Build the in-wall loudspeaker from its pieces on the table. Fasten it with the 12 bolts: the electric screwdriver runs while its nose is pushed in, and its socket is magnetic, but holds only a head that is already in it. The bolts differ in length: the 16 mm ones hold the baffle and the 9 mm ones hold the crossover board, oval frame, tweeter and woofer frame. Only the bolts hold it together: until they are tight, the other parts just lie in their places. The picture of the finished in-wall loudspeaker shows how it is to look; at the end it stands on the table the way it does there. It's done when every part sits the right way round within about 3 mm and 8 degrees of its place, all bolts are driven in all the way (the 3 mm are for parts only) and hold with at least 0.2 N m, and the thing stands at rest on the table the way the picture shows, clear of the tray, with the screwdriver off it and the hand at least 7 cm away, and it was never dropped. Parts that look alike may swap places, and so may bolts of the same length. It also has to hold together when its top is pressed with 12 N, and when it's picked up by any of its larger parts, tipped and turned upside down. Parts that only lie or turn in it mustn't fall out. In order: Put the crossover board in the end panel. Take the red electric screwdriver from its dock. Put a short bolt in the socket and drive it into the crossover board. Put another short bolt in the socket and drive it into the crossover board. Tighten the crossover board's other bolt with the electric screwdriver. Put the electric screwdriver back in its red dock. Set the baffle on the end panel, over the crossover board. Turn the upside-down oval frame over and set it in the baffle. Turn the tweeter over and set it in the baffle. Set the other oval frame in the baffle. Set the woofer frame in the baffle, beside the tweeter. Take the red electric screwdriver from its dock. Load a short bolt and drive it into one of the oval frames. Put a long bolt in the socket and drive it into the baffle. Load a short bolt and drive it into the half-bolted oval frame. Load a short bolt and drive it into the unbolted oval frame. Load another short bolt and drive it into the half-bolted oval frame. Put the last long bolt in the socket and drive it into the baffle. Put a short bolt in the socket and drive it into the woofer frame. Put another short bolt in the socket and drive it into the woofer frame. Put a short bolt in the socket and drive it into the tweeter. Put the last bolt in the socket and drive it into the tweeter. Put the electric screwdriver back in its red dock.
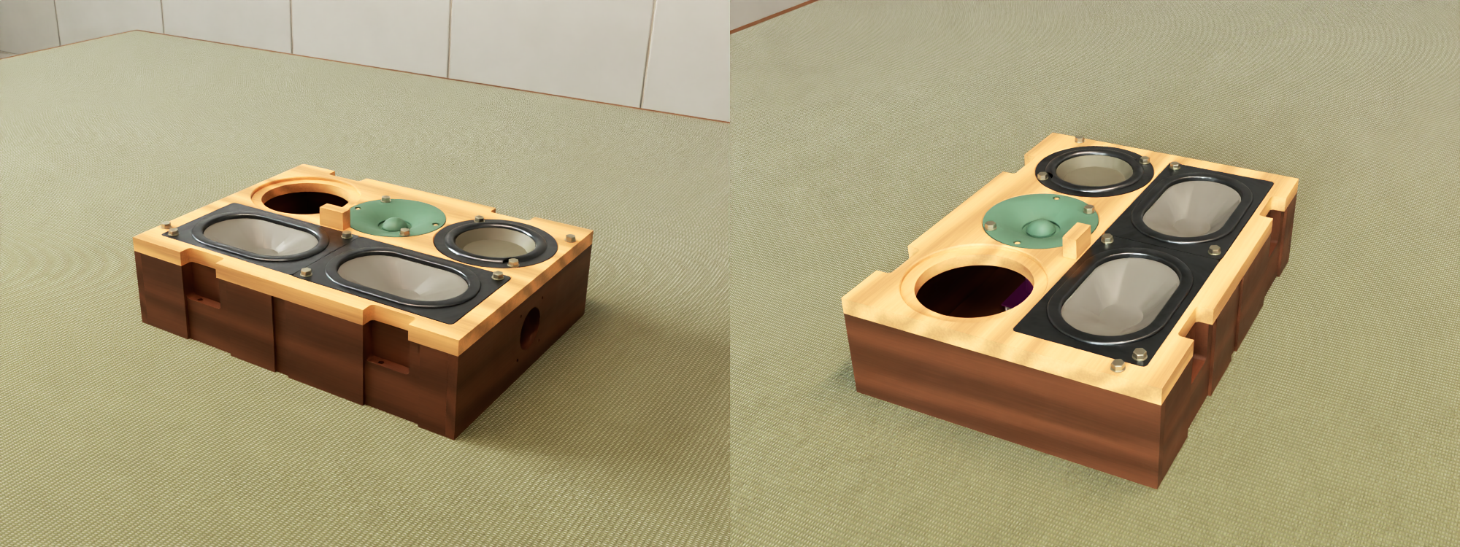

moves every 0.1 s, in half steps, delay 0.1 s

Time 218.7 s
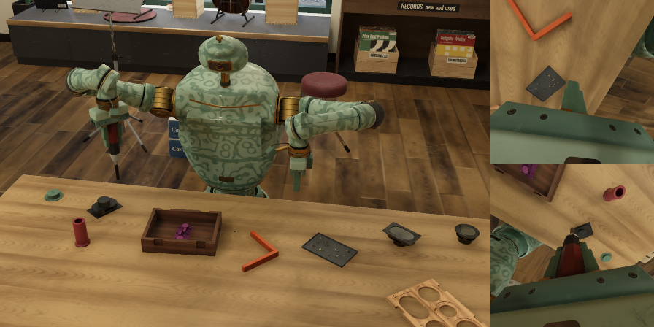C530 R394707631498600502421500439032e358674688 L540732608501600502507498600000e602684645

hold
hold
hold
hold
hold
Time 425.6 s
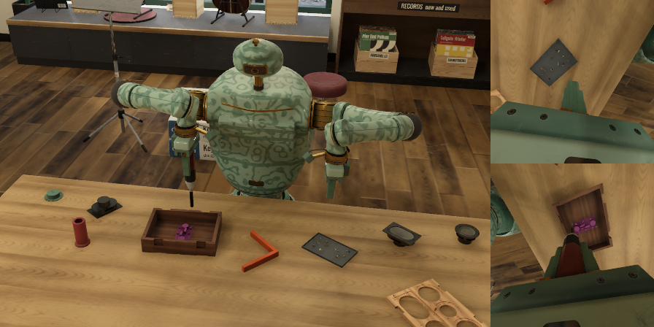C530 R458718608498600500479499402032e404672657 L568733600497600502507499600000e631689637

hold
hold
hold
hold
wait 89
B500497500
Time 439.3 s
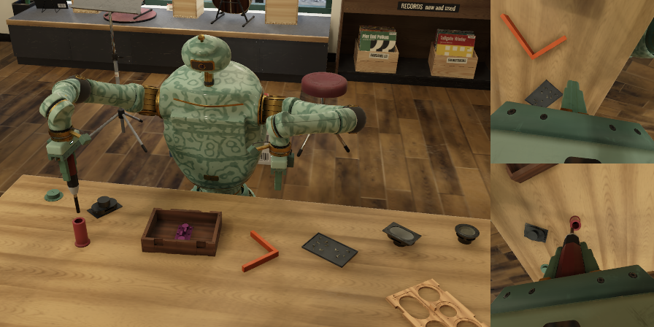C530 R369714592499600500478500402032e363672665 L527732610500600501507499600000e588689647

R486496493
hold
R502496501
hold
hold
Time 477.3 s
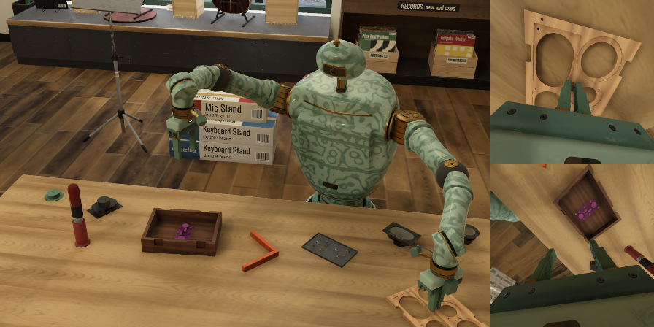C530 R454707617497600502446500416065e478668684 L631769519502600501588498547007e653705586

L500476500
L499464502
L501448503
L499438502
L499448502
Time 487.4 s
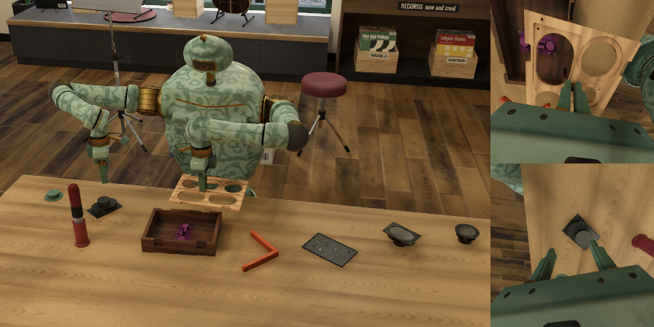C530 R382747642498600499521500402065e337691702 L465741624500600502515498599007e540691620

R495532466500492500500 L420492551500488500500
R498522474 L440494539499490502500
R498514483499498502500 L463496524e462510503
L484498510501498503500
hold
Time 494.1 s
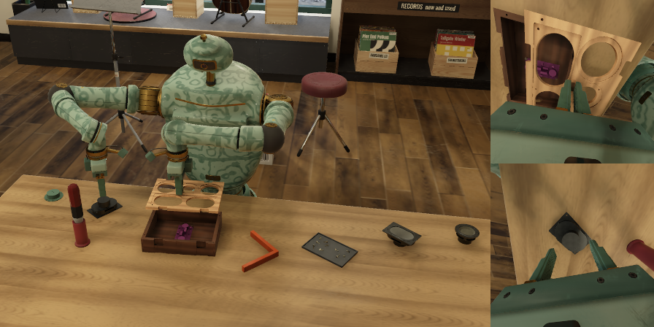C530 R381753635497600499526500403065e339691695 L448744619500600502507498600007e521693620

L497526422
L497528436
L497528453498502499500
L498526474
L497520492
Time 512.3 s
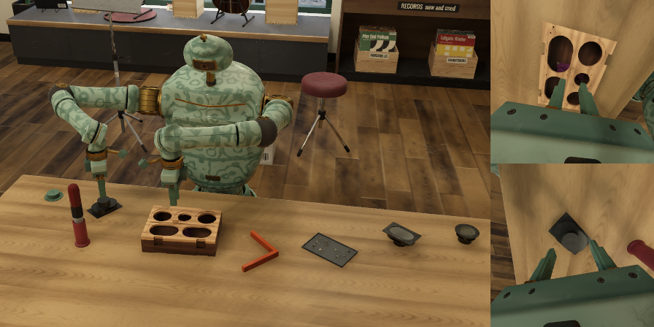C530 R381755635497600499526500403065e339692695 L446738600500600502507498600026e515688622

R495548506
R498542504
R500532500
R501520498
R500512500
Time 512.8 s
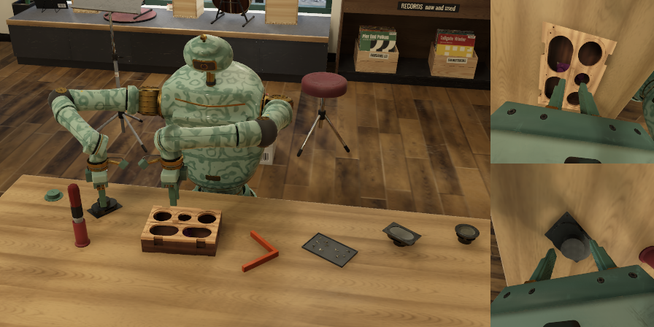C530 R380765636496600499527500404065e338696695 L446738600500600502507498600026e515688622

hold
hold
R502500501
hold
hold
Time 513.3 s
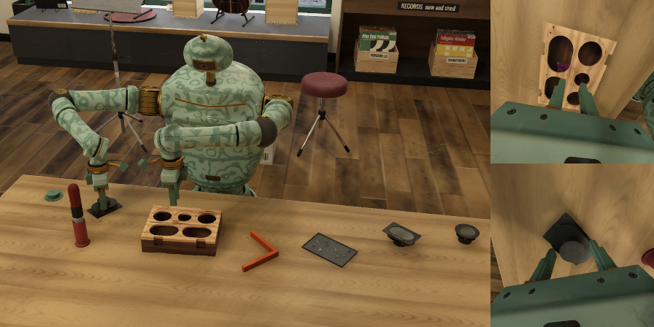C530 R380767636496600499526500404065e338696695 L446738600500600502507498600026e515688622

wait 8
R500498500500500500460
R500498500500500500460
R499498502500500500460
R501498503500498500490
R502498501500500500490
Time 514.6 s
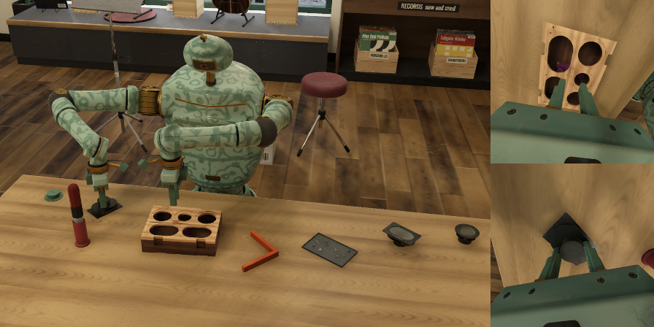C530 R380767636496600499527500404042e338696695 L446738599500600502507498600026e515688622

R502498501502500501490
hold
hold
hold
hold
hold
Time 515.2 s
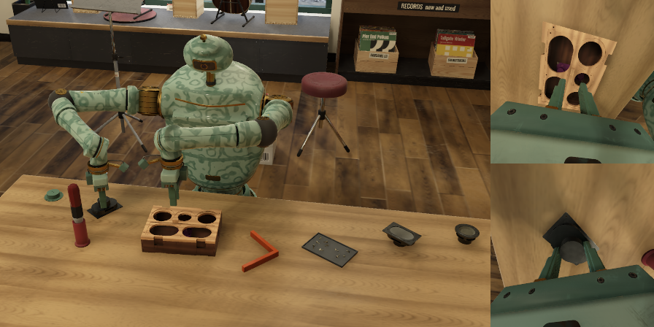C530 R380767636496600499527500404043e338696694 L446738600500600502507498600026e515688622

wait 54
R499496502
R499490502 L499496502
R503476499499500497500 L502488501499498502500
R507462495498498495500 L504480502499496506500
R523446490496494487500 L509470505502486517500
R545436483495490475500 L514460507508472529500
R564428477493486465500 L520452508515458541500
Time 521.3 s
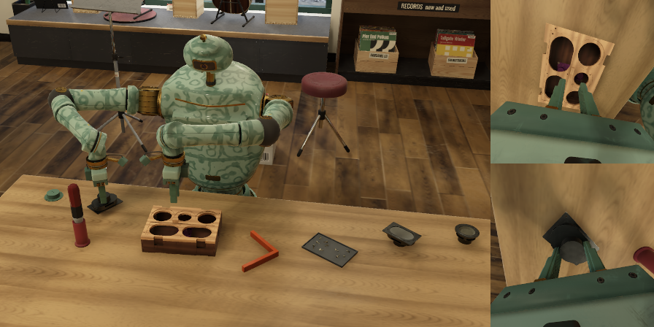C530 R382761635501600498529498404043e338695695 L447734600495600502503498600026e519688621

R576426474491482457500e503488495 L525446508520452549540
R583422470488482453500 L528442507526450554540
R584418469484482452500 L526438507533450555540
R582418468484484452500 L526436507538452553514
R580420467482484452500 L525434508541456551500
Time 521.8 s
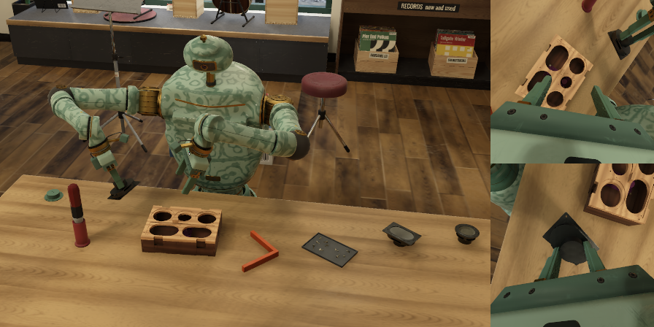C530 R401741627537593492538477410043e339692693 L453720601452587509468473591077e543700619

R580420467482484452500 L529434510546460551500
R576418470480486451500 L531434509550464551500
R576418470479488453500 L533434510555468551500e537582524
R579420469477488452500 L533432510558474550500
R579418469477488452500e513514466 L533432510559478551500
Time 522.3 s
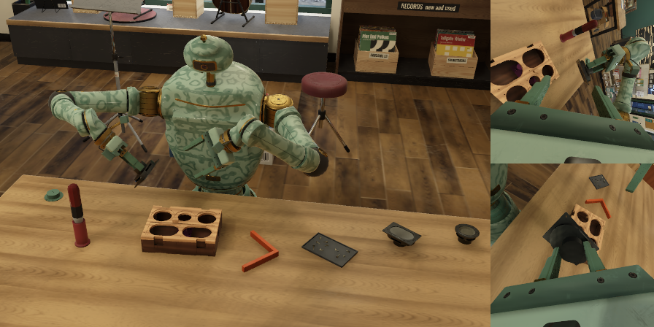C530 R422720619572568486534448422043e341695687 L461702602416552514463425555080e558718623

R575416469475492451500 L533432510560484549500
R572412469475494453500 L529438510556490544500
R571412471475494453500 L520446508548496538500
R568414472476496454500 L506464505534498526500
R565422475477498457500 L494480504517500515500
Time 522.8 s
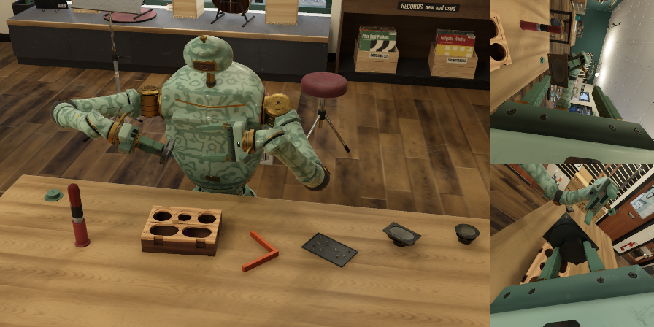C530 R441698611594530483513423438043e346700677 L469686603402507516494400507080e560735629

R551436479480498465500e529530461 L487492504506500505500
R534456486486500475500 L488496505
R519476494492500485500
hold
L499500502
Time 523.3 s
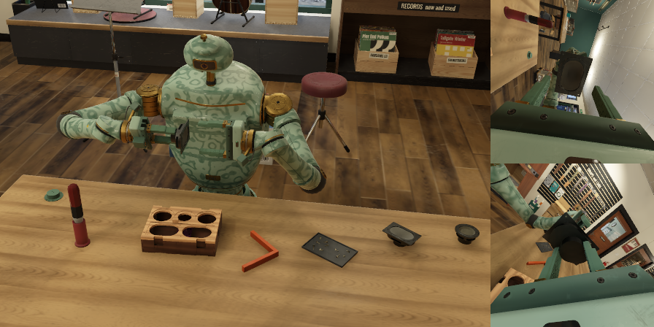C530 R452684606598502482492414450043e352706668 L467684604401500516500400498080e557737630

hold
R501496503
hold
hold
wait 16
L496498503
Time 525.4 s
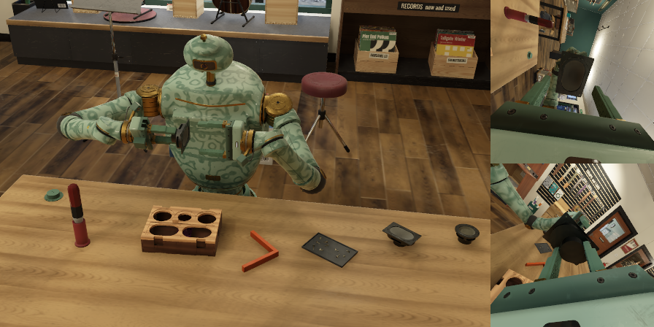C530 R452684606598501482492414450043e352706668 L467684604401500516500400498080e557737630

L487498504
L471498508
L456498511500498500500
L452498514
L462496512
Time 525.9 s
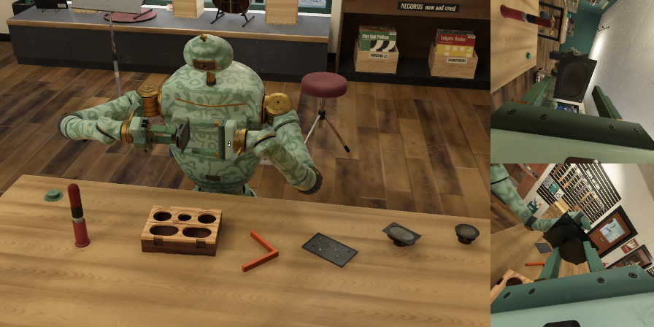C530 R452684606598501482492414450043e352706668 L460684605401500515500400498080e554737629

L476498508500498500500
hold
hold
L501498503
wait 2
L499498502500500500460
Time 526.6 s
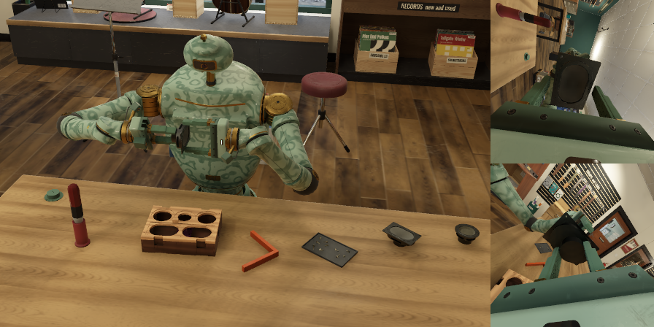C530 R452684606598501482492414450043e352706668 L456684606401500515500400498080e551737628

L499498502500500500460
L499498502500500500460
L501500503499500502490
L501500503499500502490
L501498503500500500490
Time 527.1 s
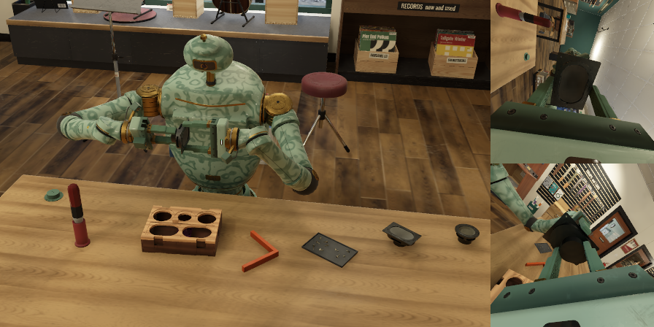C530 R452684606598501482492414450043e352706668 L456684606401499515500400498068e551737628

hold
hold
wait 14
L499498502500500500514
L499498502500500500513
hold
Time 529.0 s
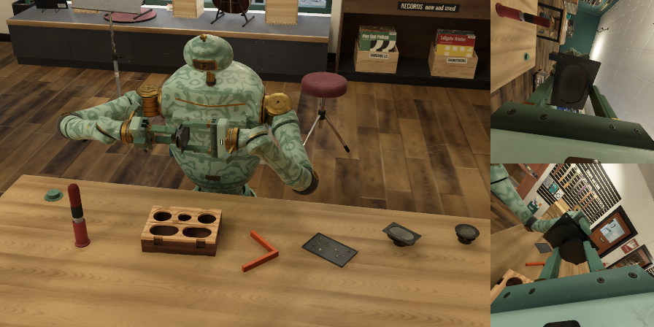C530 R452684606598501482492414450043e352706668 L456684606401500514500400498082e551737628

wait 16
L502500501
L502500501498500499500
L503498499
L503496499499500497500
hold
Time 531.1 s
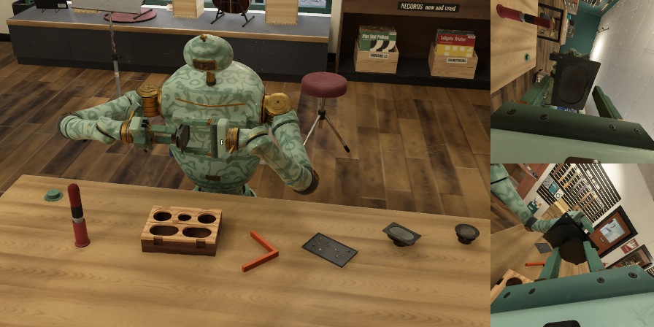C530 R452684606598501482492414450043e352706668 L456684606401500514500400499081e551736628

hold
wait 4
L501500503500500500460
L501500503500500500460
L501498503500500500460
L501498503500500500490
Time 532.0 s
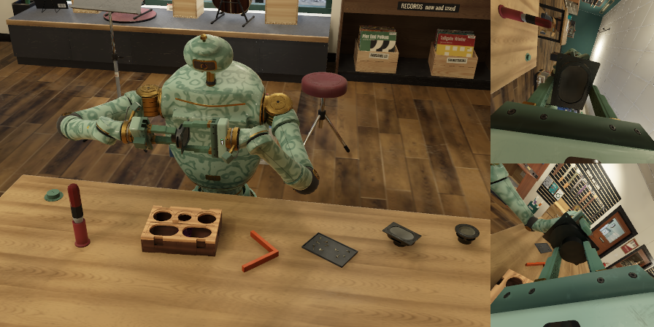C530 R452684606598501482492414450043e352707668 L456684606401501514499400499068e551736628

L501498503500500500490
L501498503500500500490
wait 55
R499498502500502500520
hold
R501500503500500500500
hold
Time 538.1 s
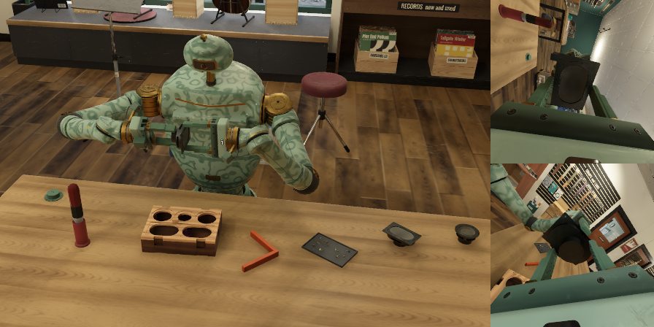C530 R452683606598501481491414450063e352706668 L456684606401501514498400498068e552736627

L502498501499500502500
hold
R497498501
R492498503 L499496502
R479498505
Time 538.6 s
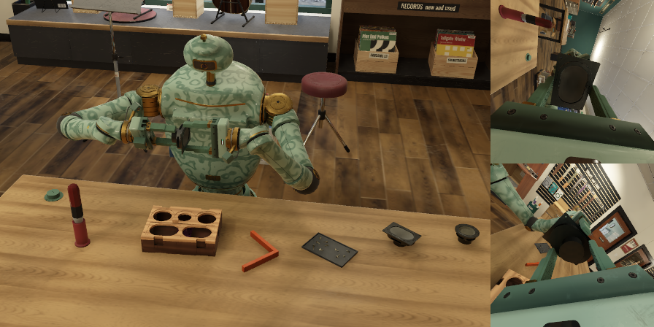C530 R452684606598501482492414450063e352707668 L456684606401501514499400499068e552736628

R462502512499500502500
R445508515502500505500 L502498501
R435518521503500511500 L506498501
R431528525507500517500 L513498500500500500500
R429538529509500522500 L519502498500502496500
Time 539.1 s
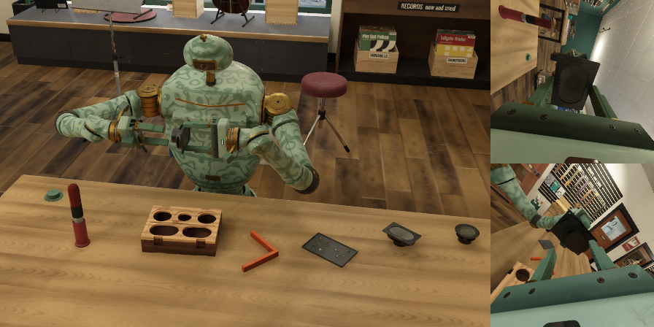C530 R441686608598505481494414449063e347707675 L457684606401501514499400499068e552736628

R428544531510500528505e471476552 L520510497497504487500
R427550532511500531500 L516524495495508475500
R427552532510500532497 L511538492492512462500
R426550534512500533500 L505546489489516452500
R426550534512502533500 L504552488487518446500
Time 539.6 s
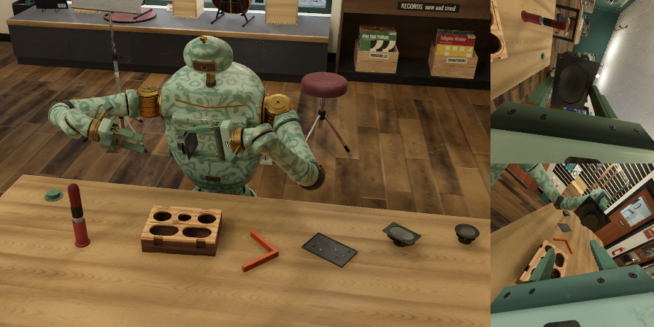C530 R421699617593532482516421441065e339702691 L461690604405523521477403504068e556724624

R425550533512502533500 L504554488486518443500
R425552533512502533500 L505554489484518444500
R425550533511502531500 L506552488480520447500
R425552533510504532500 L507550486478526451500
R422554534510504532500e494492538 L508548484478532455500
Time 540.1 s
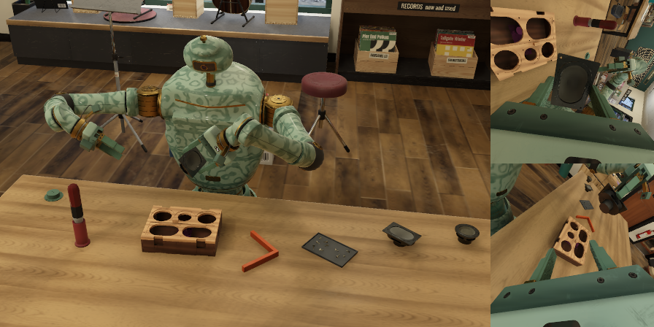C530 R403712624582555484532433433065e336701700 L461704601429565528439424522068e551707620

R421554536510504532500 L508548484476536459500e448438496
R423556537510504532500 L508546484474538462500
R424556535512504533500 L505548482473542466500
R425552533510504532500 L504542479473544470500
R425550533509506534500 L505542482473546475500
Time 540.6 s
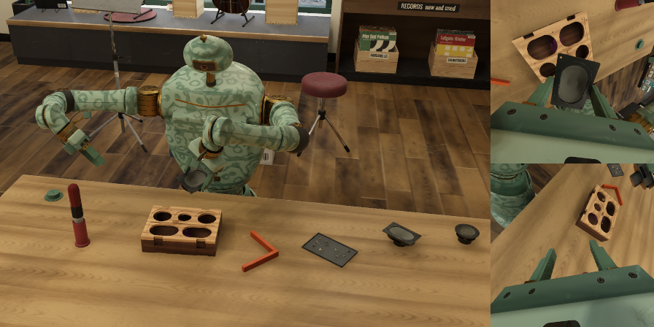C530 R381728634561578488547452425065e335702711 L463719596472592527432461562068e536689620

R425552533509506534500 L504544484474550480500
R423552532509506534500 L502546483478554486500
R422550534508506533500 L502546483480556490500
R421548536508506533500 L500542482483558494500
R418546537508506533500 L500540482484560496500
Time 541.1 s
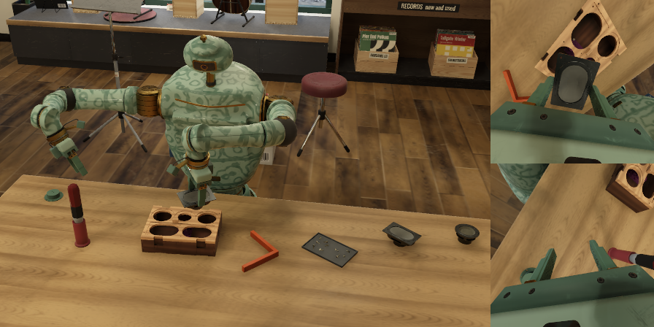C530 R361741642536593491553472420065e335703719 L464732592496599514465486592068e529687620

R419546535508506533500 L499540484486556497500
R420548533508506533500 L498538486487546498500
R424546535506506532500 L498532490491534500500
R430540531505506530500 L500524496495520502500
R442532526505504525500 L503516499497508501500
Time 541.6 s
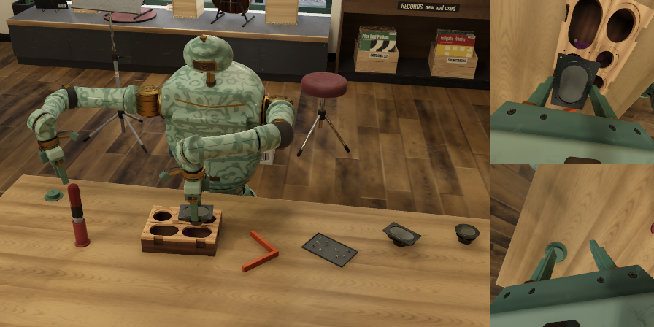C530 R342753650511599496553490416065e335704725 L464741588501600504504496600068e528689620

R461520518502504517500 L502510501
R477510510501502512500 L499506502
R491504504 L499500502
hold
hold
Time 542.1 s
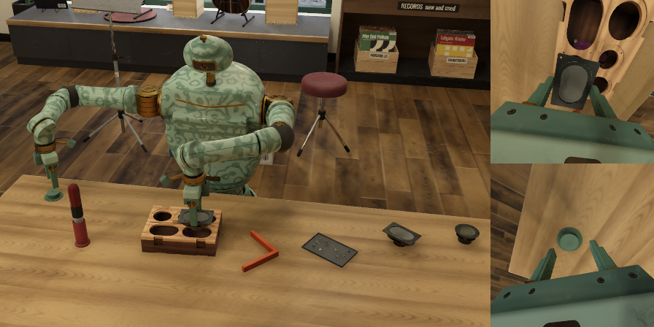C530 R333758654498600498551500414065e335704728 L464745588501600503507497600068e528691619

hold
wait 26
L502498501504500502500
L499500502515500506500
L499510502521500506500
L496526503518500505500
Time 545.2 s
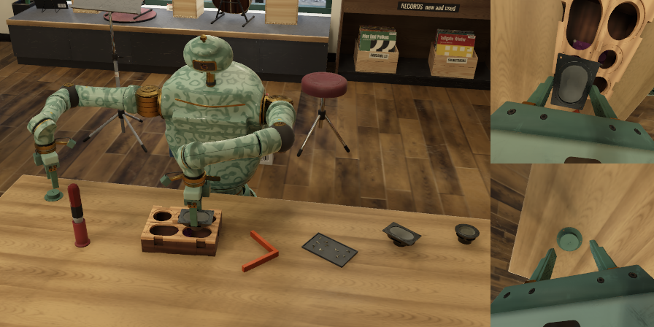C530 R333758654497600498551500414065e335704728 L464745588499600507507493599068e528692619

L498536504510500503500
L499532502
L502524501502500501500
L502516501
L502510501
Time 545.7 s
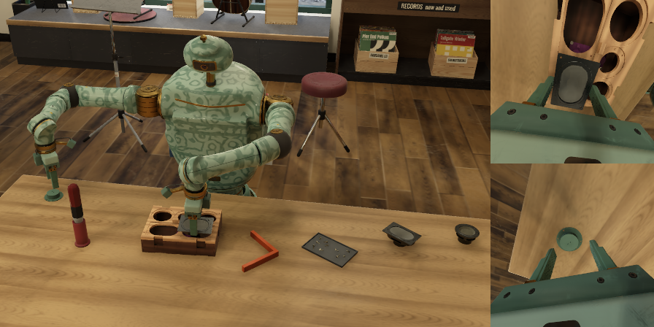C530 R333758654497600498551500414065e335704728 L463752588497599517508484598068e526698618

L502504496
L505500496
L505500496
L504500497496500498500
L502500501488500496500
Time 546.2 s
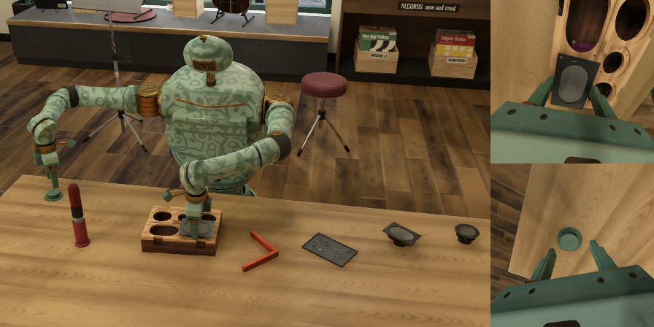C530 R333758654497600498551500414065e335704728 L464755588497598517507483598068e526699618

L502502501481500497500
L503502504479500496500
L503502504484500496500
hold
L503500504
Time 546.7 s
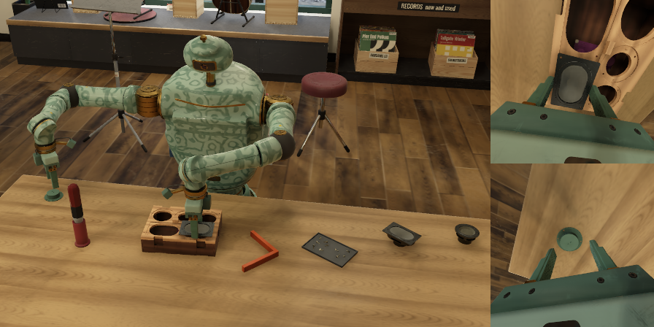C530 R333758654497600498551500414065e335704728 L464756588500600503507497600068e530698618

L501498503500500500500
L499498502
hold
hold
hold
